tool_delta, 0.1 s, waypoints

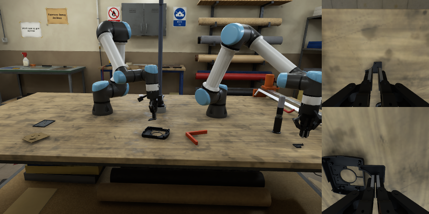R -37 417 1261, 7 99 -11, 24 10 97, 1. L 709 413 992, 0 100 0, -100 0 3, 11. Camera 1260, 0 28 96, 100 -1 0

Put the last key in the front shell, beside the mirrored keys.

R491481506501500501499 L500500500500500501500
